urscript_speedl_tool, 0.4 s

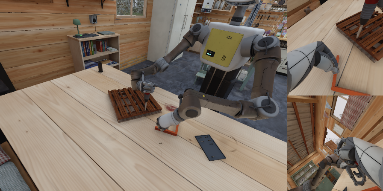R 121 367 622, 88 -21 -43, -48 -36 -80, 0, tips 25 82 121, 25 85 102, 6 45 77, -12 37 71. L 168 552 511, 18 89 41, 95 -27 17, 0, tips 19 -46 123, 20 -55 123, 7 -47 77, -11 -44 68. Base. Camera 605, 5 57 82, 100 -9 0

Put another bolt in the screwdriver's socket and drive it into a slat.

speedl(in_tool([-0.004, -0.002, 0.001, 0.00, 0.00, 0.00]), a=5) # right
rq_move(254) # right
set_thumb([0.000, 0.000, 0.000]) # right
set_index([0.000, 0.000, 0.000]) # right
set_middle([0.000, 0.000, 0.000]) # right
set_ring([0.000, 0.000, 0.000]) # right
speedl(in_tool([0.000, 0.000, 0.000, 0.00, 0.00, 0.00]), a=5) # left
rq_move(255) # left
set_thumb([0.000, 0.000, 0.000]) # left
set_index([0.000, 0.000, 0.000]) # left
set_middle([0.000, 0.000, 0.000]) # left
set_ring([0.000, 0.000, 0.000]) # left
set_base([0.000, 0.000, 0.000])
